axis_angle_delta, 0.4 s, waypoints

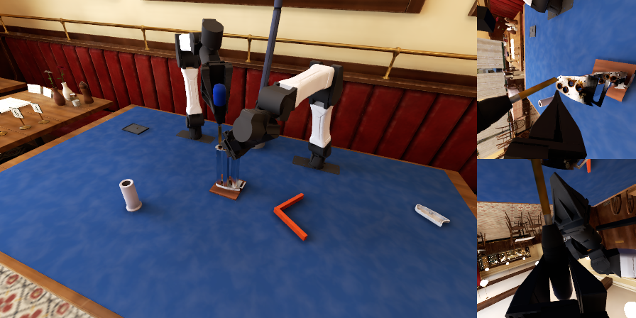R 375 -15 317, 73 54 -42, -58 81 4, 34. L 353 2 207, -14 -79 -59, 10 58 -81, 0. Camera 900 226 560, -77 -26 -58, -35 94 4

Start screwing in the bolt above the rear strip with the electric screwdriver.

right position: 0.2 -0.3 -0.3; rotation: 0.77 0.11 -0.62 1.2; gripper: 2.4
left position: 0.0 0.0 0.0; rotation: 0.69 -0.09 0.72 0.1
